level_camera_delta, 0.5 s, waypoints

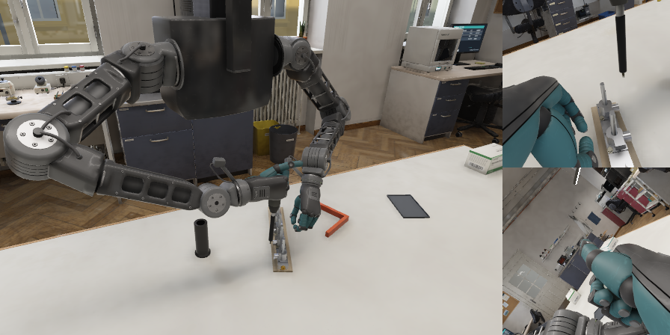R 94 391 746, 44 1 90, 90 -2 -44, 0, tips 57 99 78, 22 33 64, 5 30 59, -11 29 61. L 137 611 779, -37 93 -6, -16 0 99, 1, tips 17 -35 106, 18 -59 108, 6 -43 74, -10 -40 66. Base. Camera 685, 1 46 89, 100 -1 0

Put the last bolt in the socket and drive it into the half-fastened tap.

R501527503497499499500t496501499i500503497m500505498r500503494 L500500500500500500499t500500501i500500500m500500500r500500500 B500500500
